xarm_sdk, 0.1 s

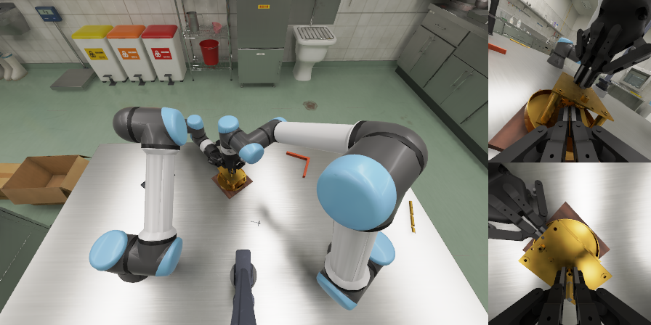R 427 47 111, -1 0 -100, -11 -99 0, 9. L 483 85 57, -78 -63 -3, -56 68 47, 1. Camera -86 -1 856, 60 -1 -80, -2 -100 0
right.set_servo_cartesian([426.6, 47.0, 111.3, 179.8, 0.6, -6.2])
right.set_gripper_position(89)
left.set_servo_cartesian([482.7, 85.4, 56.6, 94.2, -61.7, -54.9])
left.set_gripper_position(14)

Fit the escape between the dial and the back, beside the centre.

right.set_servo_cartesian([426.6, 46.9, 109.3, 179.7, 0.6, -6.2])
right.set_gripper_position(0)
left.set_servo_cartesian([481.0, 84.2, 55.8, 94.9, -62.7, -55.5])
left.set_gripper_position(0)
